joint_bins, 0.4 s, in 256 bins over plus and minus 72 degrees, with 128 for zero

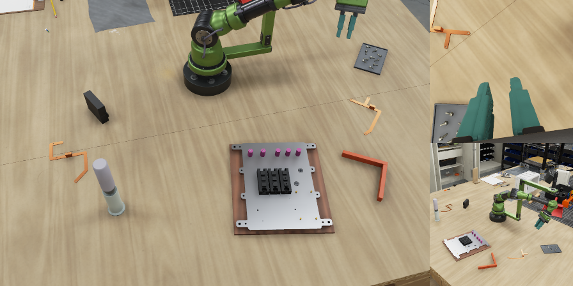R joints -63 56 62 73 -112 133 -78, 47 463 146, 46 -24 -86, -48 -88 -1, 23. Camera 1047 -240 1033, -59 15 -79, 24 97 0

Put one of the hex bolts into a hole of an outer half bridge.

127 134 129 151 91 119 109 62
